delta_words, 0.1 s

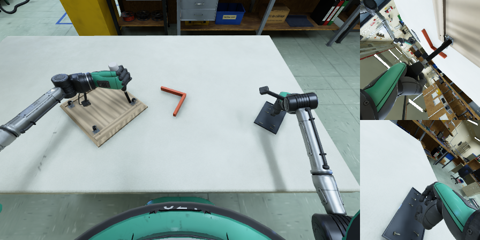R 405 535 397, 4 100 7, 54 -8 84, 2, tips 17 34 106, 18 59 108, 6 44 74, -10 40 66, -21 39 60. L -209 409 501, 41 9 91, -90 -12 42, 0, tips 35 -64 102, 20 -38 67, 5 -36 67, -9 -33 63, -22 -31 60. Base. Head 0 52. Camera 562, 0 84 54, 100 0 0

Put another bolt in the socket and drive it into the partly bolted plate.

R right 0 close 1t500500500i500500500m500500500r500500500l500500500 L right 1 down 4 tipaway 0t500498500i501492488m500492493r499491493l501492488 B500500500 E500500
